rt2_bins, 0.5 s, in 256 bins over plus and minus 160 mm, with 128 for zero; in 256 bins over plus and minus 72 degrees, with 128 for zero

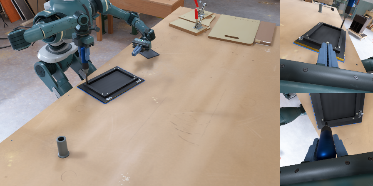R 312 -259 198, 0 -1 -100, 99 -17 0, 35. L 420 72 93, 1 -98 -19, -100 -1 0, 2. Base. Camera 1247 -1395 991, -39 72 -58, 88 48 2

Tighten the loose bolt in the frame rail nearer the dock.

0 128 128 122 128 128 128 255 128 128 128 128 128 128 255 128 128 128
